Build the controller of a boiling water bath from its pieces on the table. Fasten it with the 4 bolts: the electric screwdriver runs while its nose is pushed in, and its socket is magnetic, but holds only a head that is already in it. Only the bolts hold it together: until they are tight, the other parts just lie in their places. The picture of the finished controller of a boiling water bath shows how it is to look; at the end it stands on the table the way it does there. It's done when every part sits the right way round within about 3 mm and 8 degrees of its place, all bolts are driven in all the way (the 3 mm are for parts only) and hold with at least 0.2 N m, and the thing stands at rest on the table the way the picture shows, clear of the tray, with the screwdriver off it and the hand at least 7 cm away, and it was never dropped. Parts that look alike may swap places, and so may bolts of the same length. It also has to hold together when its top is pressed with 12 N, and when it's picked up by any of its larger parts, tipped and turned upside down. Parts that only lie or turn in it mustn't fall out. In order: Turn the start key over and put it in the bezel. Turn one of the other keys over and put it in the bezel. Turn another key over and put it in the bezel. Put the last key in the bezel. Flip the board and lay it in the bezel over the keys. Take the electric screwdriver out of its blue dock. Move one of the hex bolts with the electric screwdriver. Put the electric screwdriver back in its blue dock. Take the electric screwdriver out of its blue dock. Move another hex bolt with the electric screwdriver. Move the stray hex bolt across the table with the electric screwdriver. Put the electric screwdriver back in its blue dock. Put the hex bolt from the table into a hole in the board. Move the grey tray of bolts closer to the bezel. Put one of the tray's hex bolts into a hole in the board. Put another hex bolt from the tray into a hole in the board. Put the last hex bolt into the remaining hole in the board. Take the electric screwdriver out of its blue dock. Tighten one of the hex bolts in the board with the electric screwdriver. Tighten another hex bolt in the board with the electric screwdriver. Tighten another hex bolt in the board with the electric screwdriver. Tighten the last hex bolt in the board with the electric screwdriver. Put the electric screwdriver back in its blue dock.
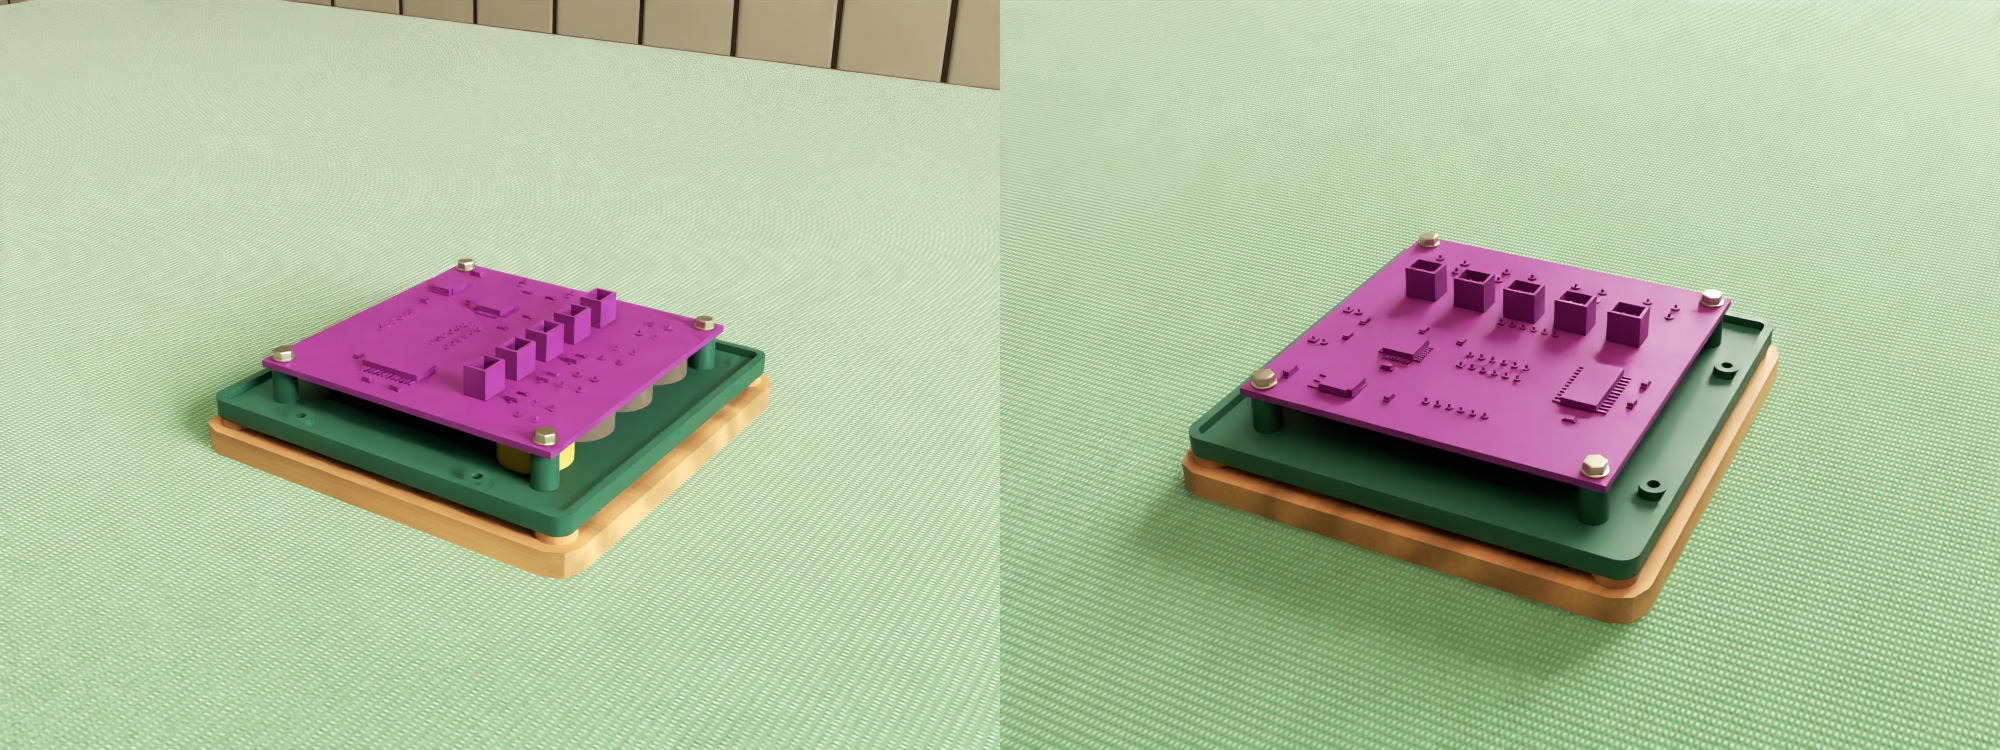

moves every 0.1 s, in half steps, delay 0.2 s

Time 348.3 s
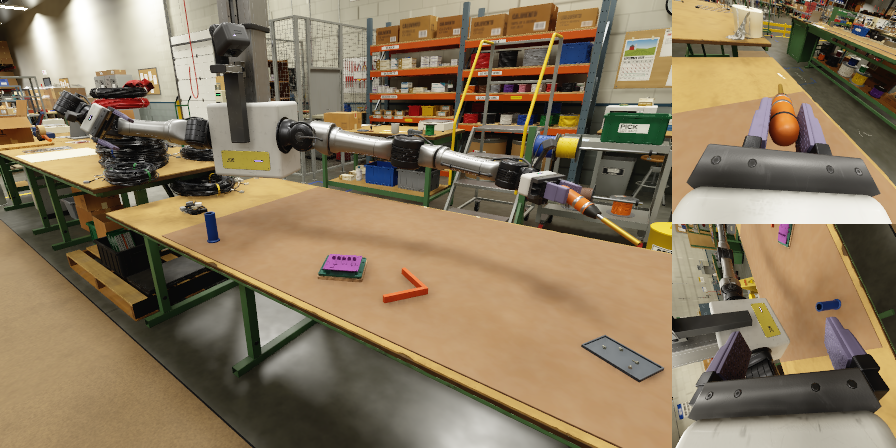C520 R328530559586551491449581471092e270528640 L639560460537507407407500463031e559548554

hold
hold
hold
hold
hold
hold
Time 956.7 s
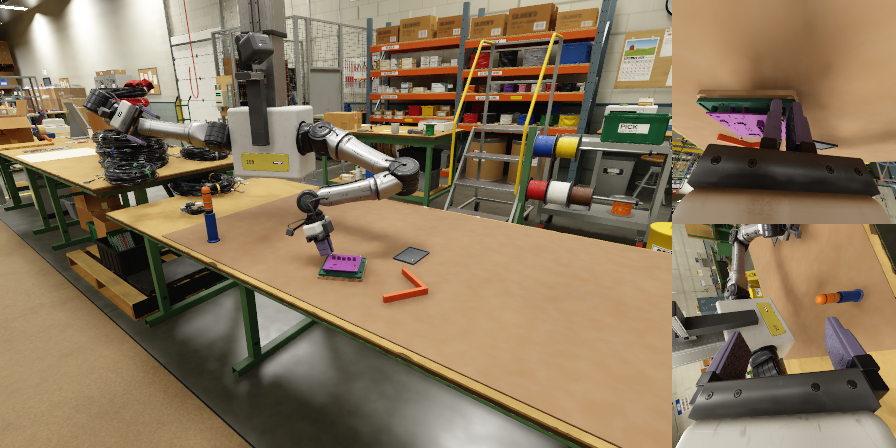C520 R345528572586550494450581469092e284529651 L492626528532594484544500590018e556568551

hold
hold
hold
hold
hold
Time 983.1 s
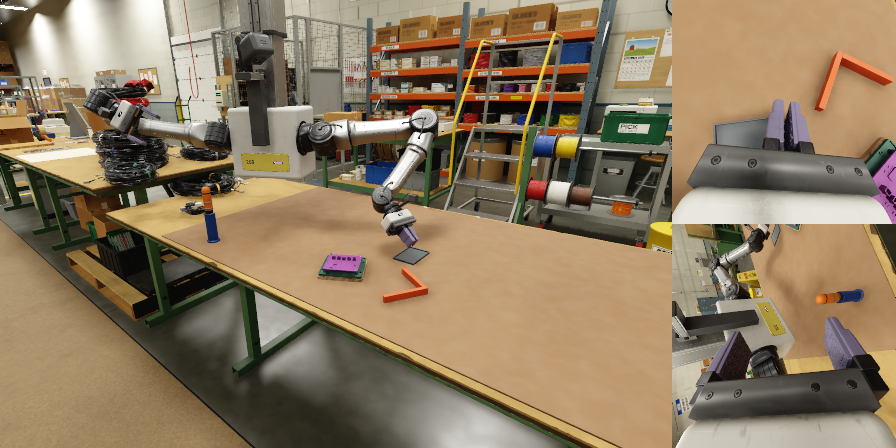C520 R345528572586550494450581469092e284529651 L558614520543562434416501446006e581532597

L441502481526524515500
L439504481528524513500
L441504483528524513500
L441504483526524513500
L441504483527524509500
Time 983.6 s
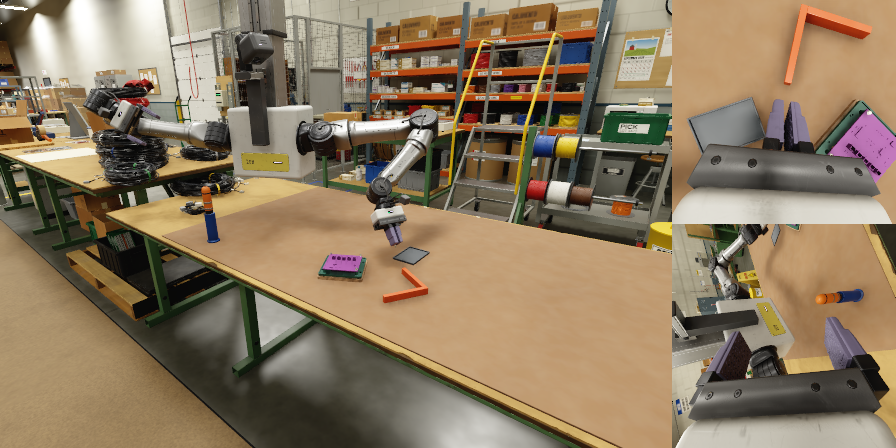C520 R345528572586550494450581469092e284529651 L543614515521581445406502466006e580534591

L441504483529522504500
L441502483531522504500
L441502483531524502500
L441502483529524502500
L441500483529522502500
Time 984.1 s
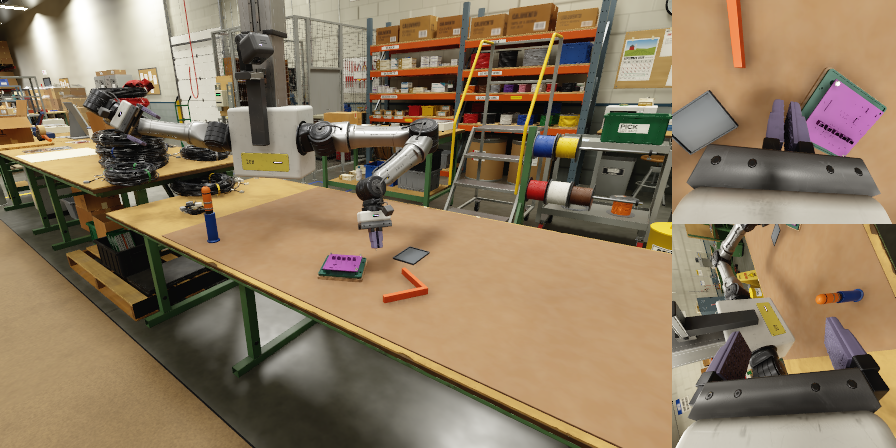C520 R345528572586551494450581469092e284529651 L527614510506594467401502488006e577543580

L442500485529522502500
L444502485528524501500
L446502485530524498500e458538435
L447500482530522494500
L447500482527522493500
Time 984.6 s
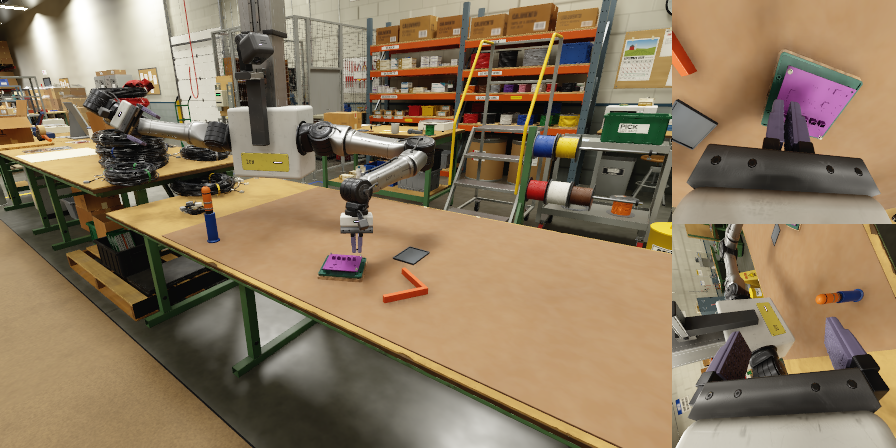C520 R345528572586550494450581469092e284529651 L510615506500600496401500513006e568555563

L448502484527524491500
L448500484527524491500
L448500486529522490500
L454500488527522493500
L461502491525522493500
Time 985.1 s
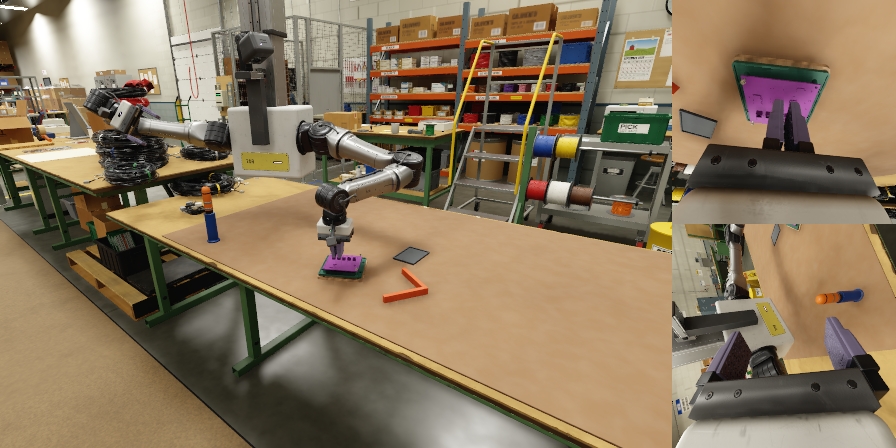C520 R345528572586551494450581469092e284528651 L497615501508598519405502533006e552564546

L471512494515514494500
L481522494506504497500
L492518497
hold
hold
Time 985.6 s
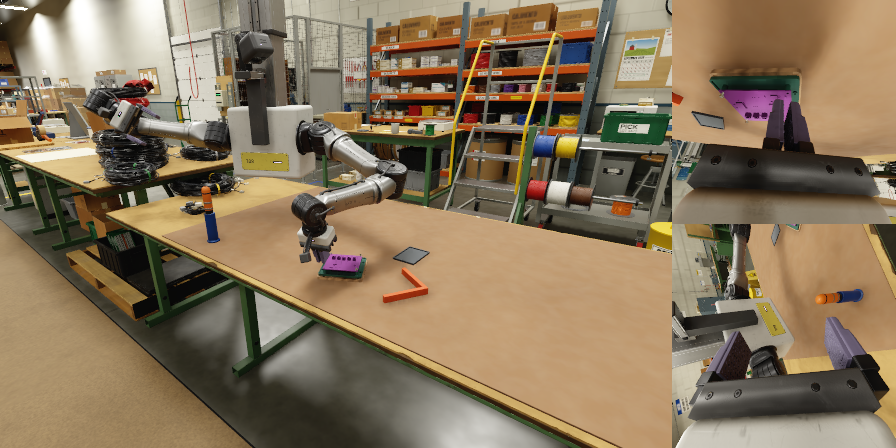C520 R345528572586551494450581469092e284528651 L489618499516593533410500544006e542568539

hold
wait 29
L500502500
L498510500
L498522500
L498526500
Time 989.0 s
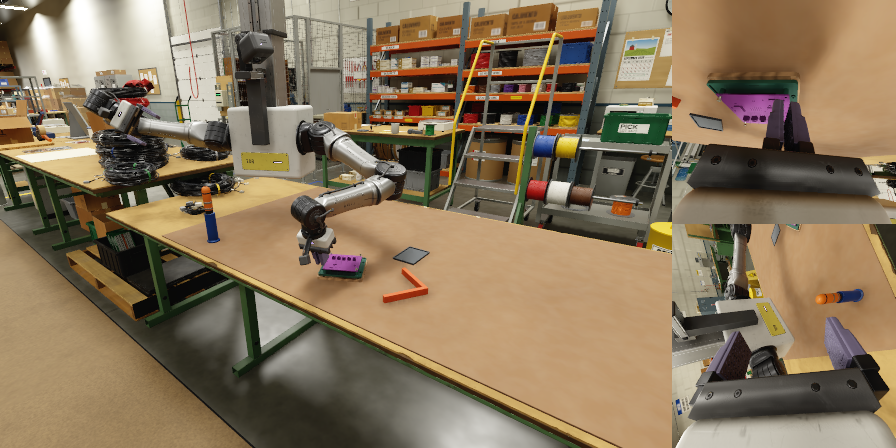C520 R345528572586550494450581469092e284528651 L489618499516593532410500544006e542569539

L498524500
L498514500
L498506500
hold
L500500500
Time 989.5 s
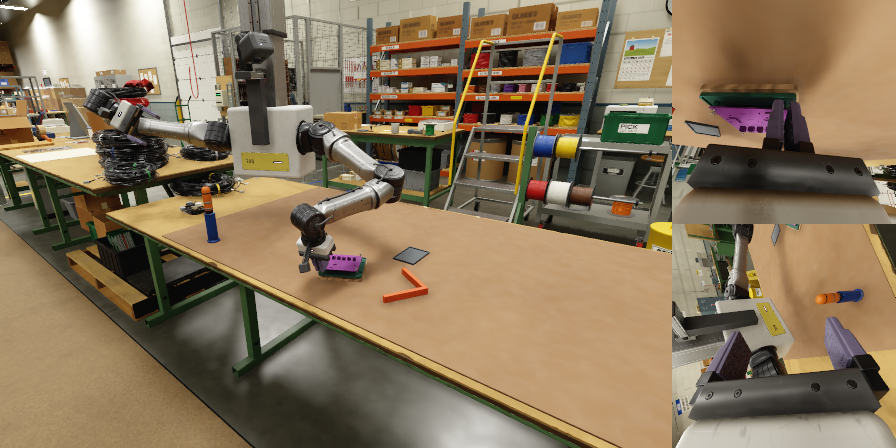C520 R345528572586550494450581469092e284528651 L488624499516593532410500544006e541571539

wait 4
L500502498
L500504498
L500504500
hold
hold
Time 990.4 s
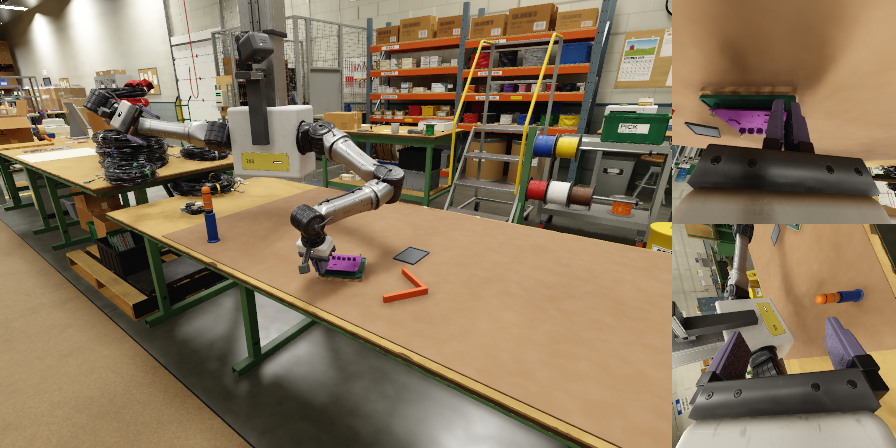C520 R345528572586550494450581469092e284528651 L488625499516593532410500544006e541571539

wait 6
L500502500
L500504500
hold
L500502500
L500502500
L500504500
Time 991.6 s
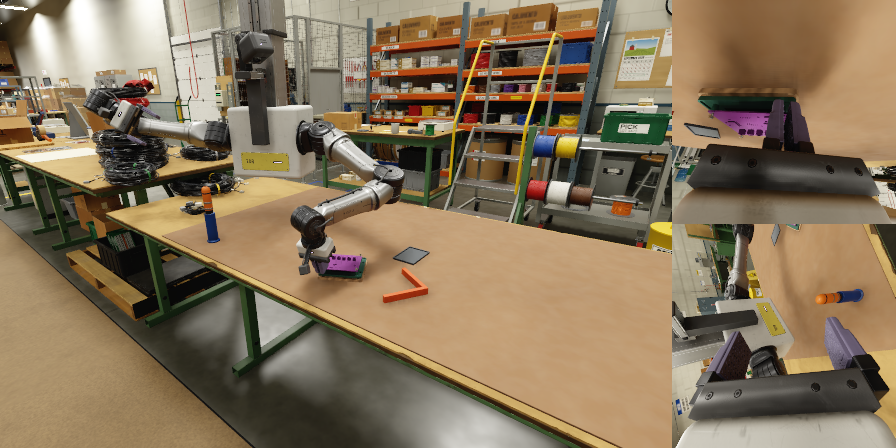C520 R345528572586550494450581469092e284528651 L488625499516593532410500544006e541571539

hold
hold
hold
hold
hold
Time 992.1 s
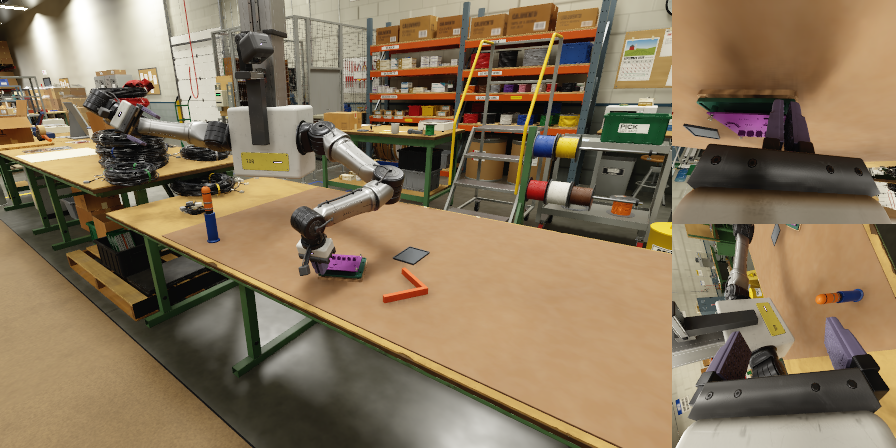C520 R345528572586550494450581469092e284528651 L488626499516593532410500544006e541571539

hold
hold
hold
hold
hold
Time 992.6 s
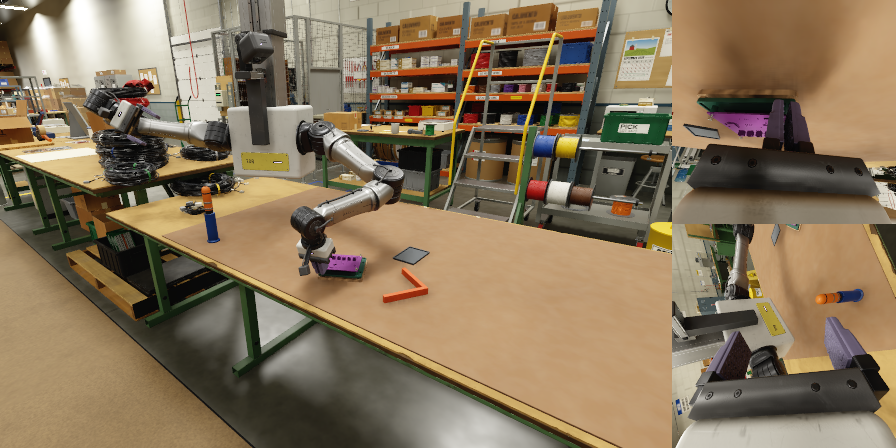C520 R345528572586550494450581469092e284528651 L488626499516593532410500544006e541571539

L500502500
hold
L500504500
hold
hold
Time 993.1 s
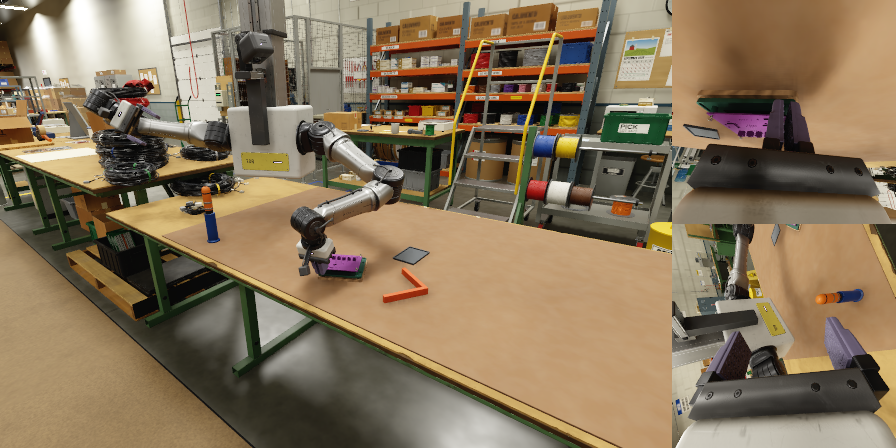C520 R345528572586550494450581469092e284528651 L488626499516593532410500544006e540572539

hold
hold
hold
hold
hold
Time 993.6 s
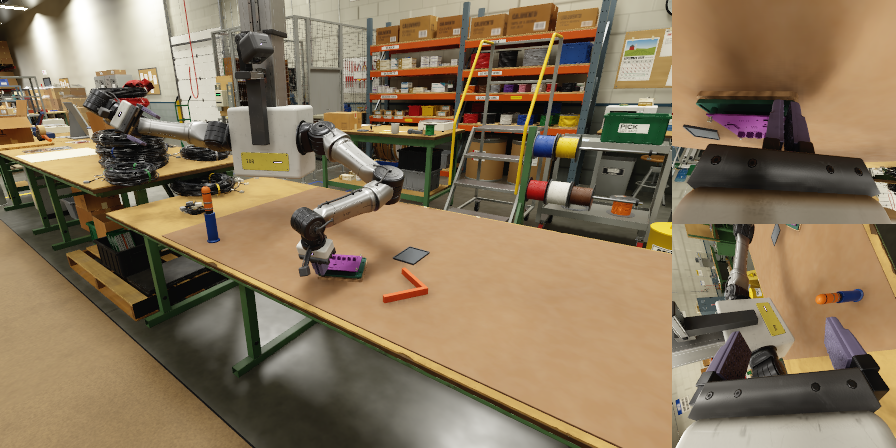C520 R345528572586550494450581469092e284528651 L488626499516593532410500544006e540572539

L500500500500502500514
L500500500500502500506
hold
hold
hold
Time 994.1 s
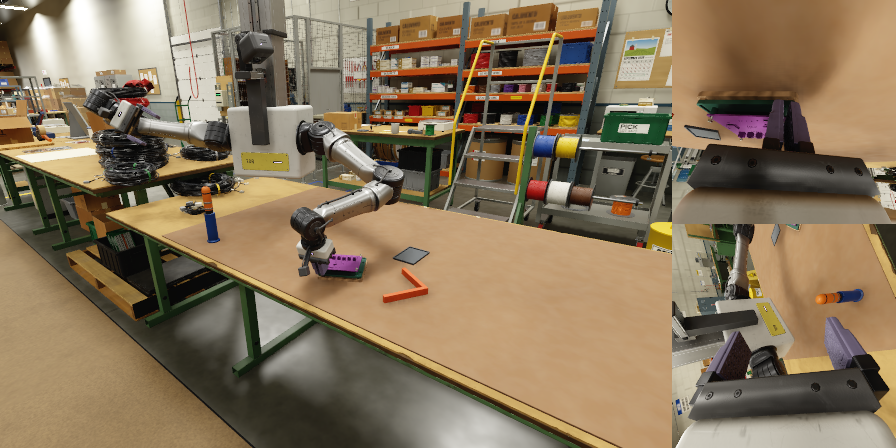C520 R345528572586550494450581469092e284528651 L488626499517593532411500545013e540572539

hold
hold
hold
hold
hold
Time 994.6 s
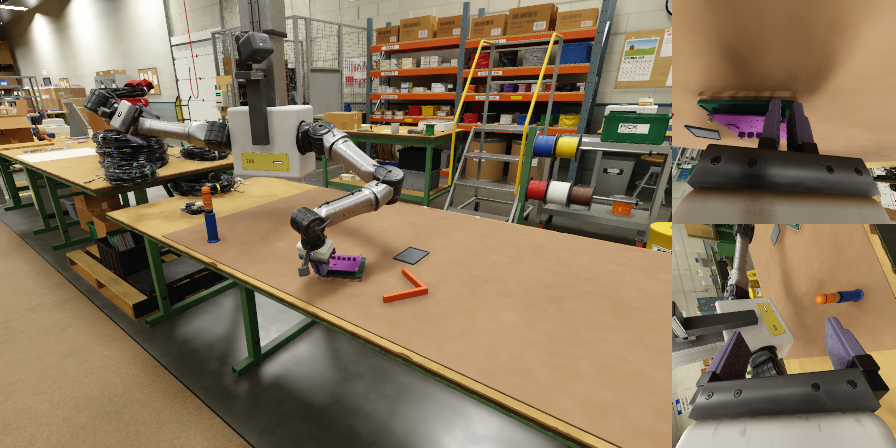C520 R345528572586550494450581469092e284528651 L488626499516593532411500545012e540572539

hold
hold
hold
hold
hold
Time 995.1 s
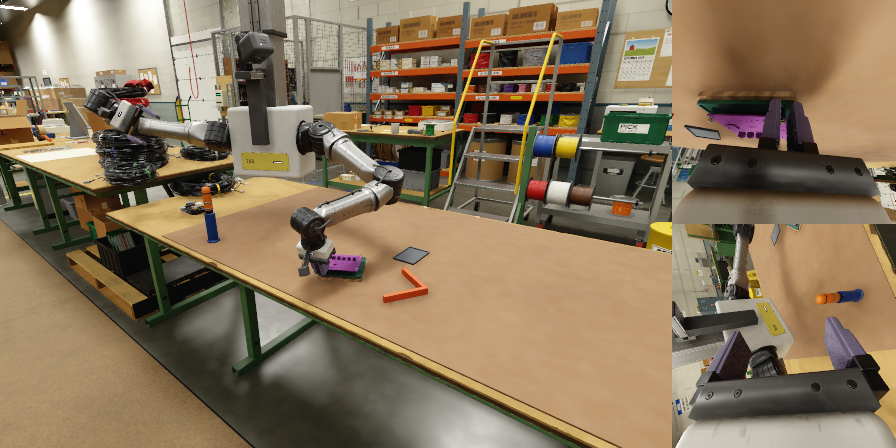C520 R345528572586550494450581469092e284528651 L488626499516593532411500545012e540572539

hold
hold
hold
hold
hold
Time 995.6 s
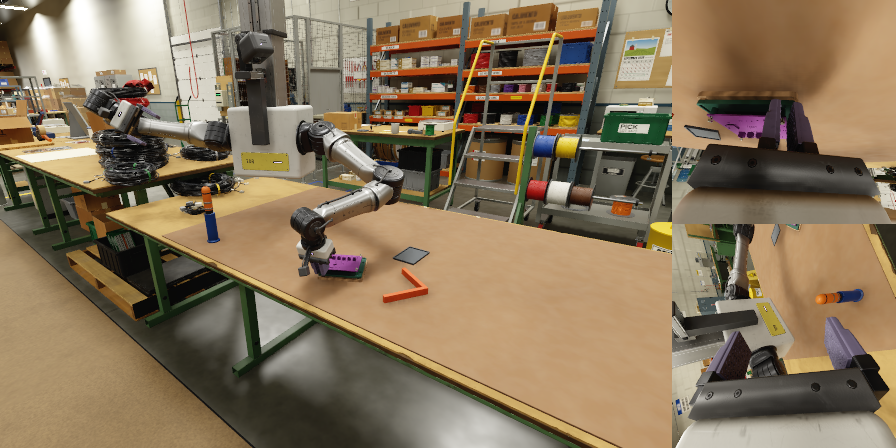C520 R345528572586550494450581469092e284528651 L488626499516593532411500545012e540572539

hold
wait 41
L500494500
L502474502
L498454502
L491438507e507464493
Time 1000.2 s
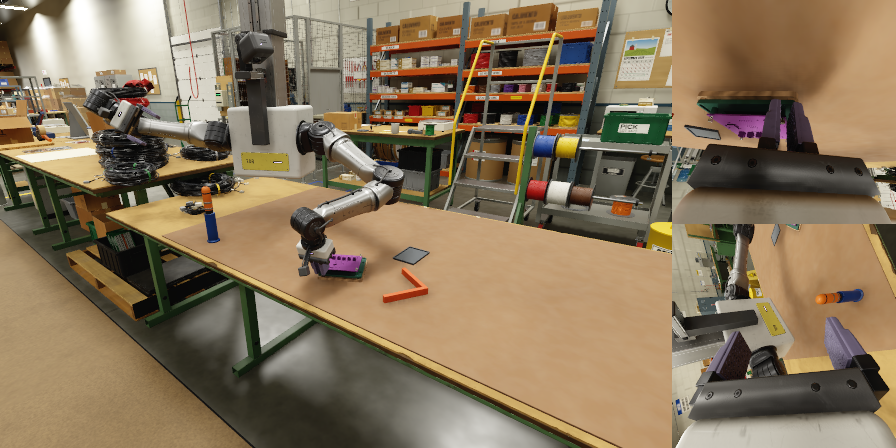C520 R345528572586550494450581469092e284528651 L488624499516593532411500545012e541571539

L474432517498506502500e507454489
L452442534493518507500
L432456553489526507500
L419462560487530508500e482488484
L417464561487530510500e473476477
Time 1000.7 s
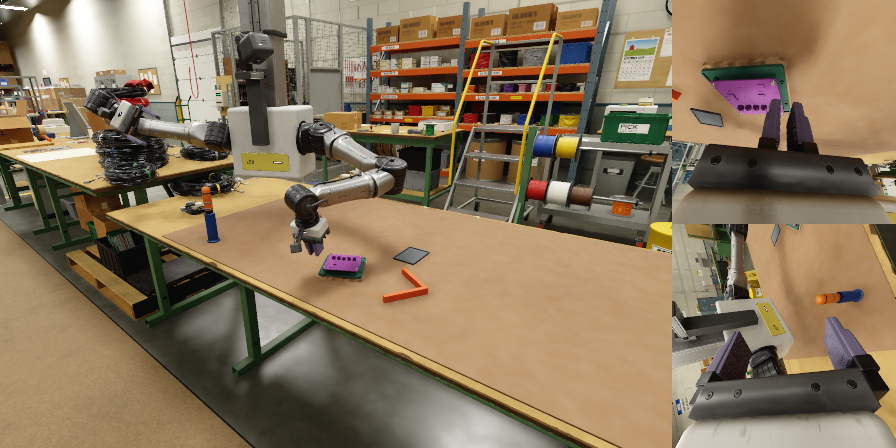C520 R345528572586550494450581469092e284529651 L481609505516595527415500553012e541563537

L417466561489528511500
L419468560491528511500
L417472561491530511500e450496472
L415470561492530513500
L417468561492528513500
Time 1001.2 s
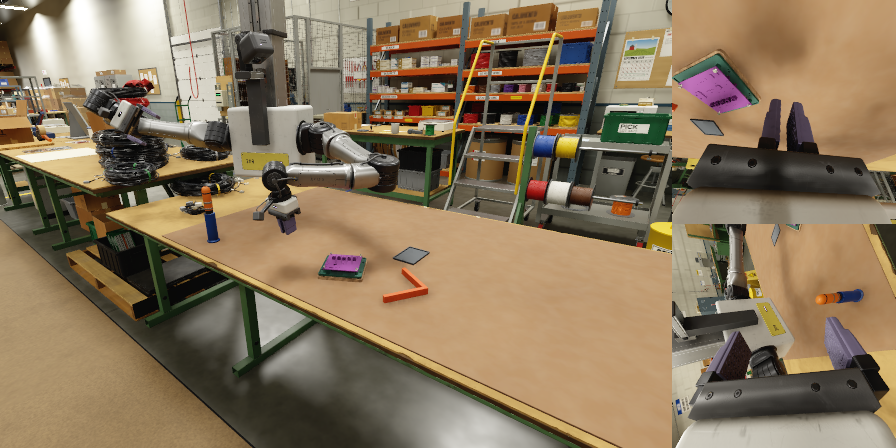C520 R345528572586550494450581469092e284528651 L458600521513598512433500574012e531560530

L417468563492528513500e432478468
L417466563494528515500e428466469
L419464560494530515500
L419464560494528515500
L417460561496528515500
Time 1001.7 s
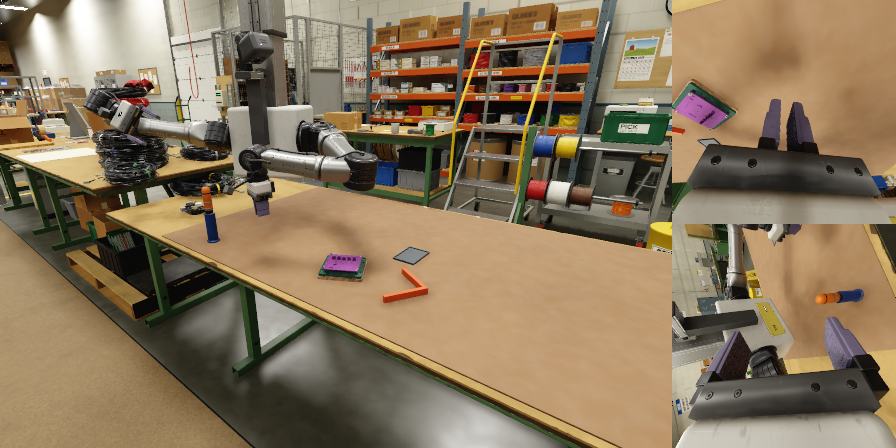C520 R345529572586551494450581469092e284529651 L436591538502600501456500590012e512555522

L419456559498528514500
L421450558498526514500
L423450558498526514500
L425456558498526514511
L432466555498524514500
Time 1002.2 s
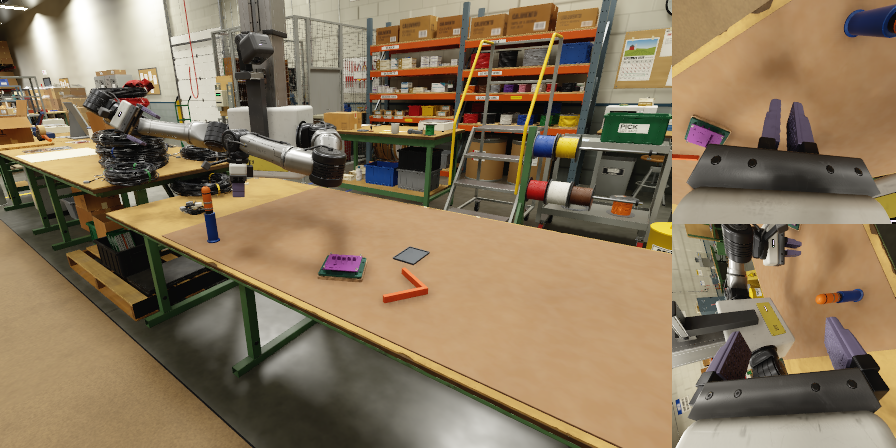C520 R345528572586550494450581469092e284529651 L413579555489599498480500598012e487550518

L439478548499520512524
L447486543501518510500
L449490541501518510538
L448490539501518510500
L452492538501518510536
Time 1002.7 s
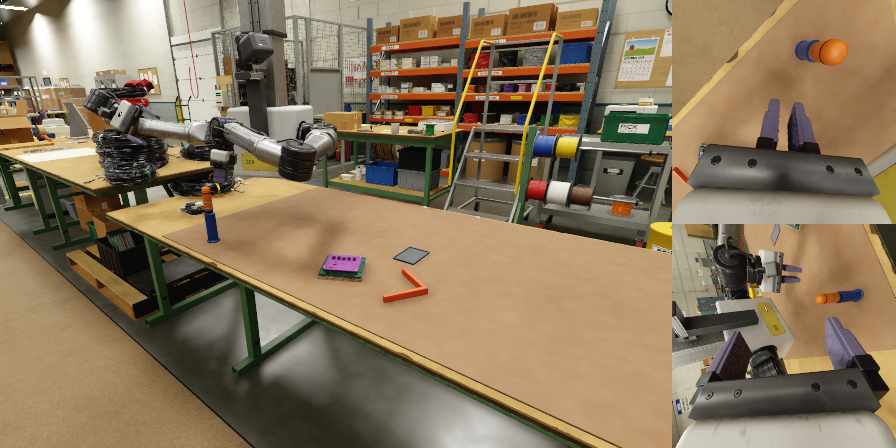C520 R345528572586550494450581469092e284529651 L395571569477597501503500600028e468547520

L458494533499518512500
L465500529499516510500
L474510521
L483514512
L493510505
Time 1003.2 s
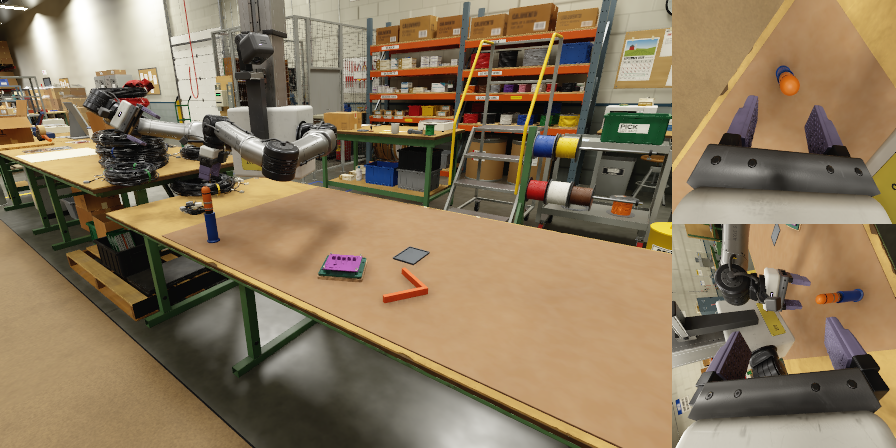C520 R345528572586550494450581469092e284529651 L385571578470595505517500599064e457548523

hold
hold
hold
hold
hold
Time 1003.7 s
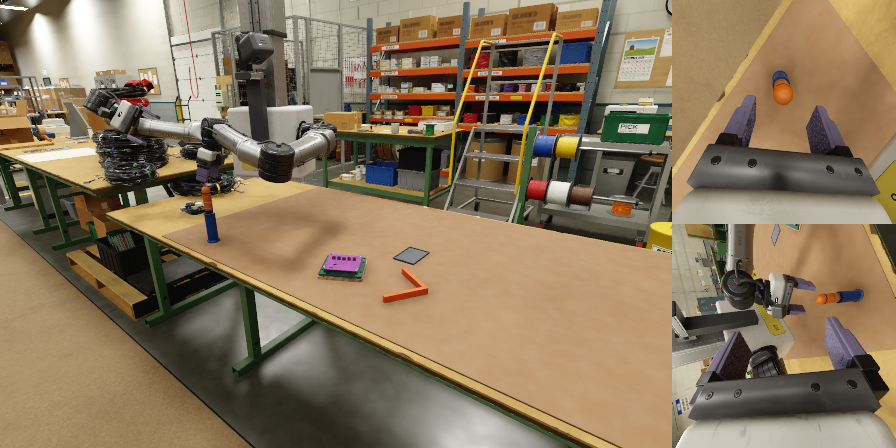C520 R345528572586550494450581469092e284529651 L383572579469595505517500599064e456549524

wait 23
L498508500500500500491
L496524500
L494542501500500500484
L490552501
L488554499500500502488
L490552501
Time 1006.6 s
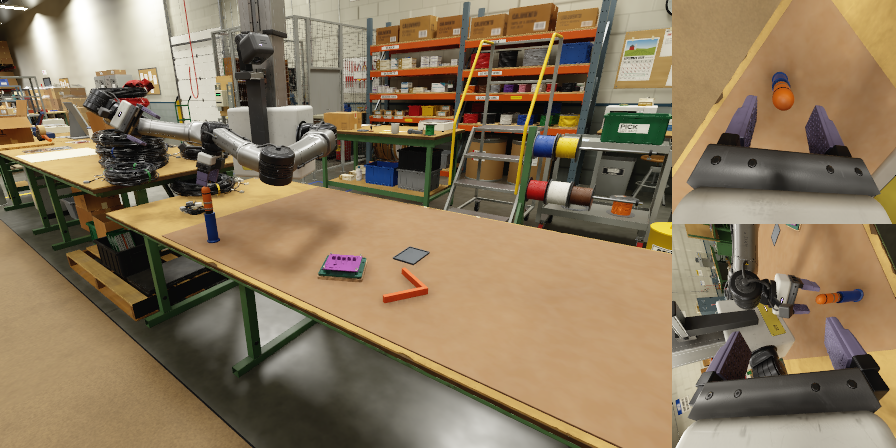C520 R345528572586550494450581469092e284529651 L382580579470595505517500599048e456554524

L492544501500500500500
L492534501
L496522500
L498510500
L500502500500500500503
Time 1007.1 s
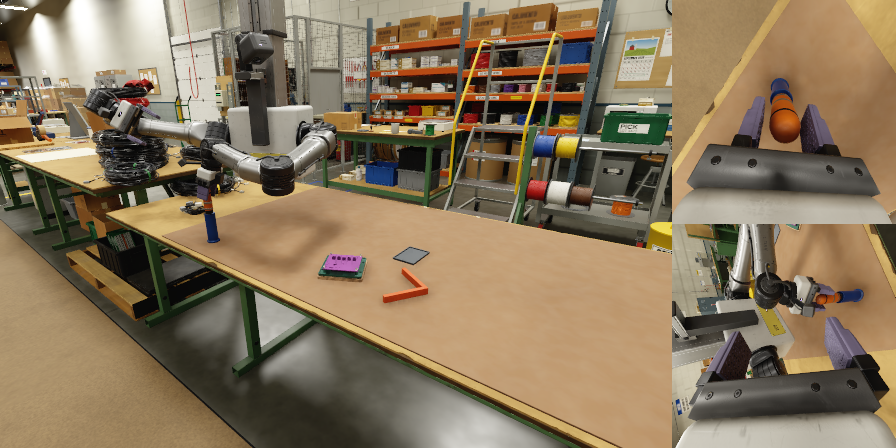C520 R345528572586551494450581469092e284529651 L379591579469595505517500599045e456560525

hold
L500500500500500500460
L500500500500500500460
L500500500500500500460
L500500500500500500460
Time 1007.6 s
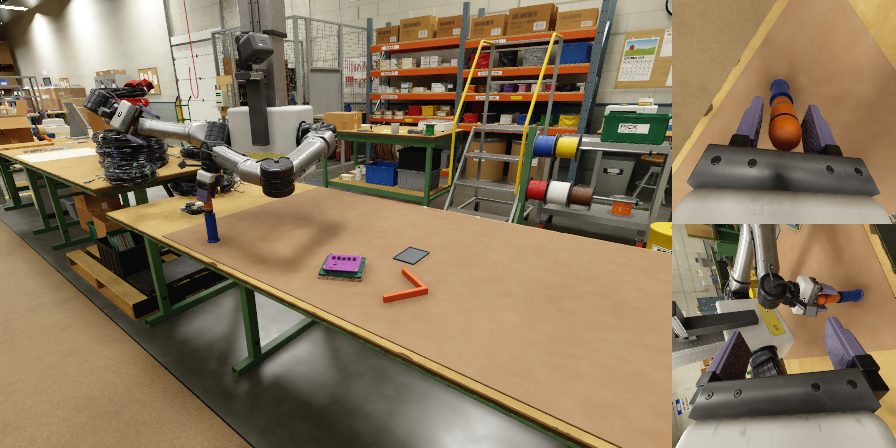C520 R345528572586550494450581469092e284529651 L379591579469595505517500599048e456561525

L500500500500500500460
L500500500500500500464
hold
hold
hold
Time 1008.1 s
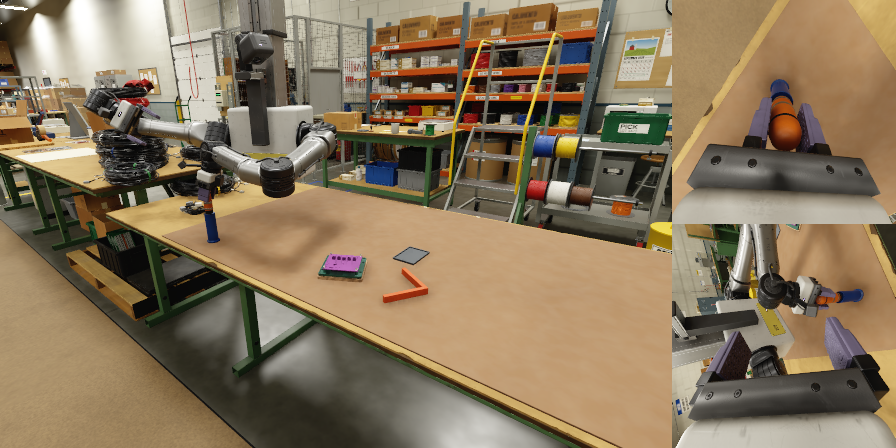C520 R345528572586550494450581469092e284529651 L379591579469595505517500599031e456561525

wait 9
L500494500
L500484500
L500466500
L500448498
L500434498
L498426500
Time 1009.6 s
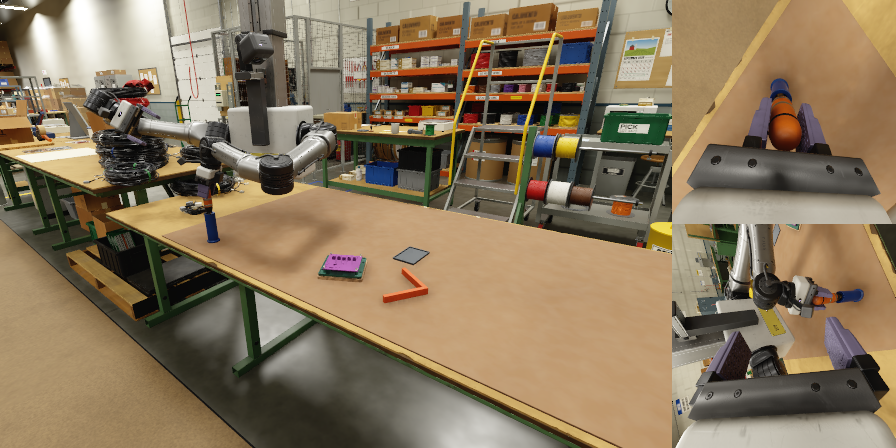C520 R345528572586550494450581469092e284529651 L379585579469595505517500599031e455556525

L500420500
L500418500
L500428500
L498444500
L500462500
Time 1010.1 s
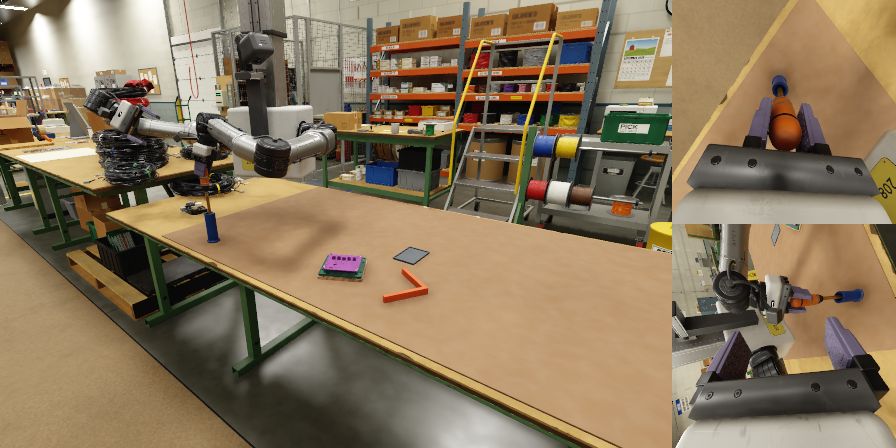C520 R345528572586550494450581469092e284529651 L379564579469595505517500599031e453543525

L500482500
hold
hold
hold
hold
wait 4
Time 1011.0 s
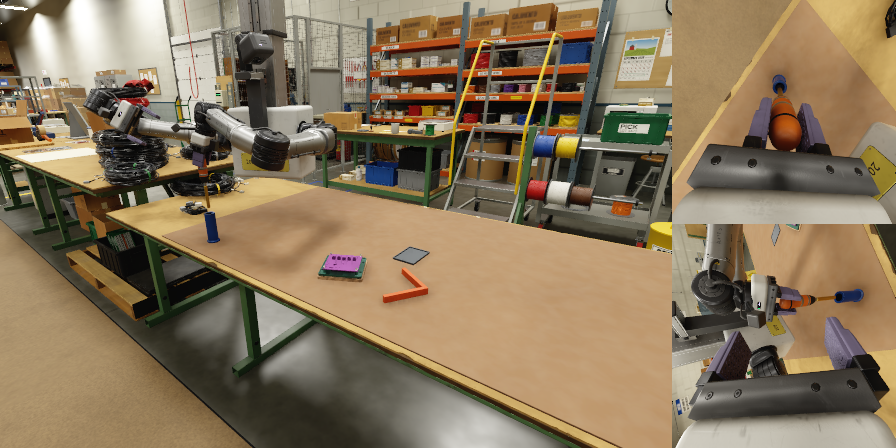C520 R345528572586550494450581469092e284529651 L379560579469595505517500599031e452540525

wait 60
B500500505
B500500516
B500500532
B500500546
B500500558
B500500566
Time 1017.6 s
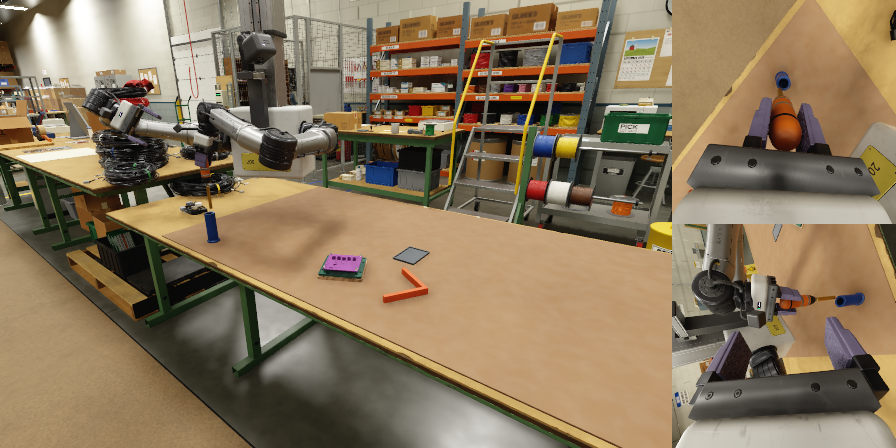C520 R351528565586550501453581465092e284529637 L385560574469595502508500600031e462540527

B500500569
B500500568
B500500564
B500500556
B500500544
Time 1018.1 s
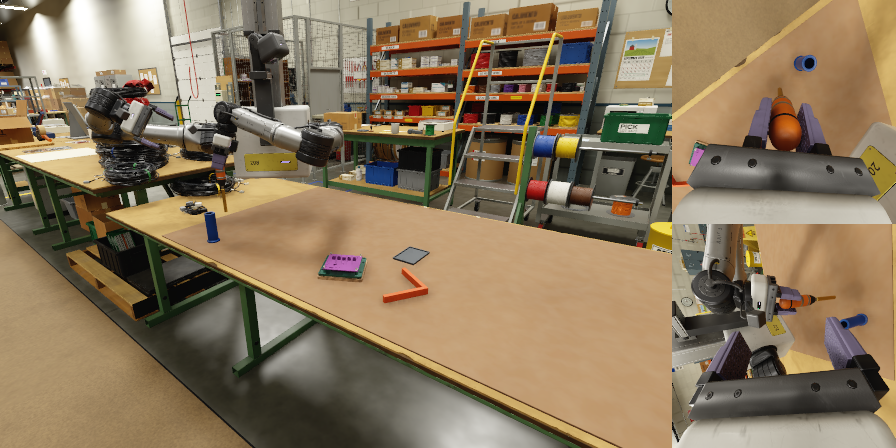C520 R372528545583550523464581454092e289529599 L403560563469595495483500599031e490540537

B500500529
B500500514
hold
hold
hold
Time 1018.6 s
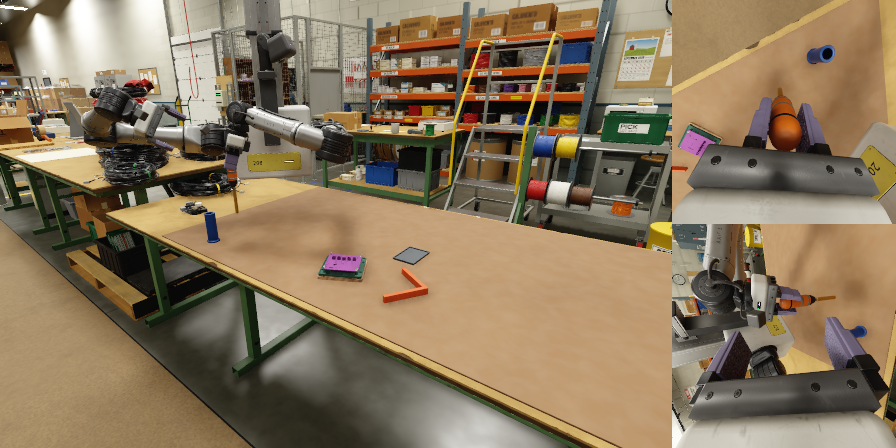C520 R382528540581550531468581451092e294529585 L410560561470595492473500596031e499540543

hold
hold
hold
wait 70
R502502498 L506500499500498500500
R507504491498500500500 L522502497500494500500
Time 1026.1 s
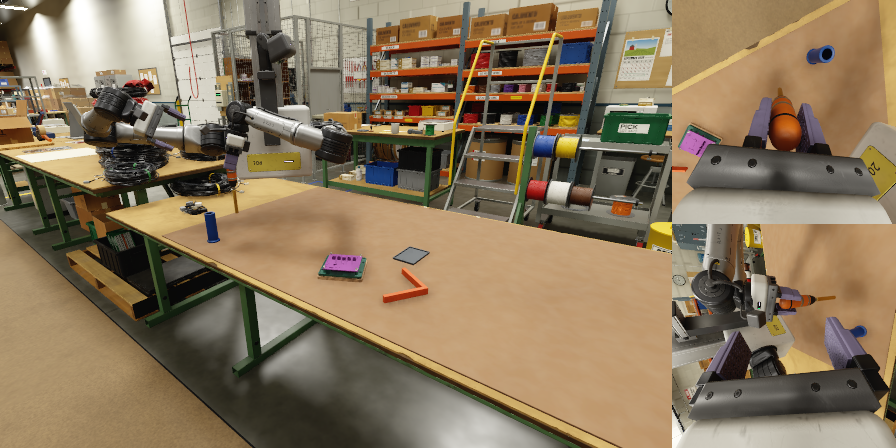C520 R381528540581550531468581451092e293529585 L410560561470595492473500596031e499540543

R512508484496500499500 L539504493500488500500
R516510480494500499500 L555504489500484500500
R517512478494500499500 L563506488500482500500
R517514478494500497500 L565506488500480500500
R520514479494500497500 L565506488500480500500
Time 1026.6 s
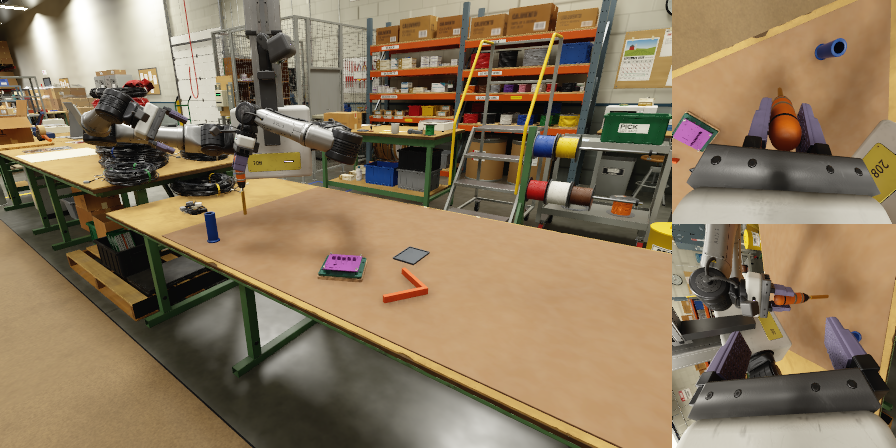C520 R385531536581551529469579447092e295528582 L421561559471595488462500593031e510542544

R522516479494502499500 L565506488500480500500
R534524480490502497493 L565508488500480498500
R558542479483500494500 L565508488500480498500
R578558478477500493485 L563506488500480500500
R586562479475502493500e527496456 L563506488500480500500
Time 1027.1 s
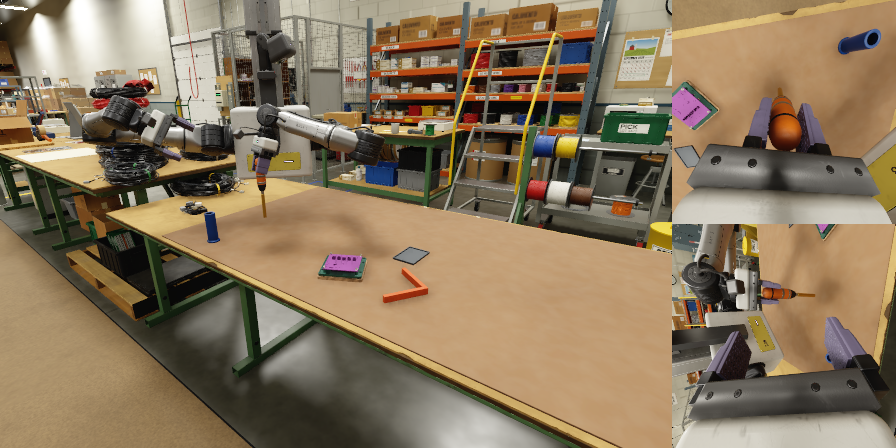C520 R396539529583551522472574439086e298527576 L441564555474595482444500583031e528544549

R587562483475502493488 L563506488500482500500
R585562485475502493500 L565506488500482500500
R587564487477502493492 L565506488500480500500
R587564485477500493500 L565506490500480500500
R587562483475500493492e553508439 L565506488500480500500
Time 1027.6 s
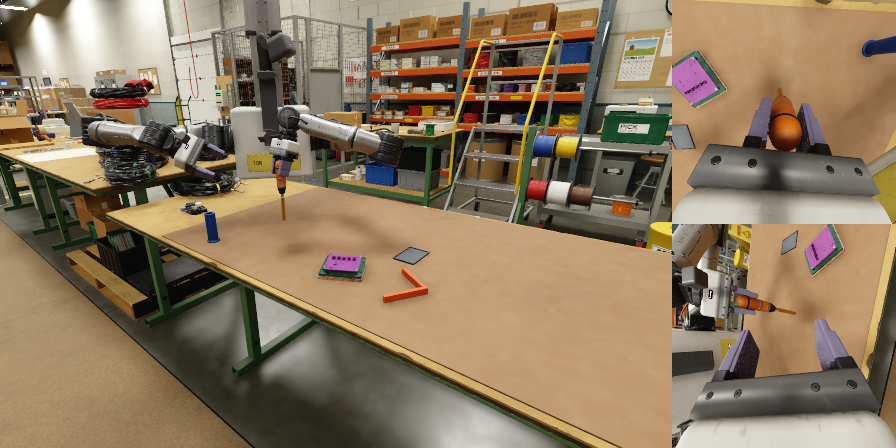C520 R420556525587549510476560424061e307528562 L458566552477595478430500571031e545546557

R586562481475502491500 L565506488500480500500
R586562481475502491492 L565506490500480500500
R589564483475502493500 L565506490500480498500
R589562485475502493493 L565506488500480498500
R587562485475502493500 L565506488500480500500
